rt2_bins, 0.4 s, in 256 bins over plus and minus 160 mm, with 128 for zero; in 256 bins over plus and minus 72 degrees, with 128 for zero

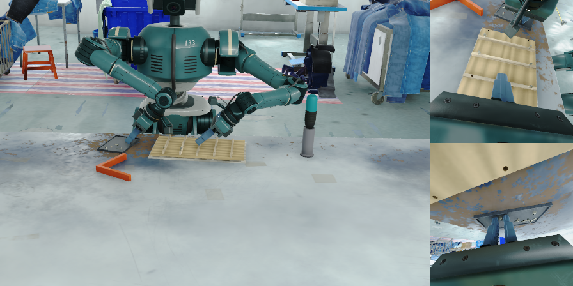R 387 -143 19, -15 -61 -78, 97 -23 -1, 12. L 451 101 40, -7 -73 -68, -99 10 -1, 0. Base. Camera 2244 73 705, -94 4 -35, 3 100 3

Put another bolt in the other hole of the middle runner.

0 128 128 129 128 128 128 254 128 128 128 128 128 128 255 128 128 128
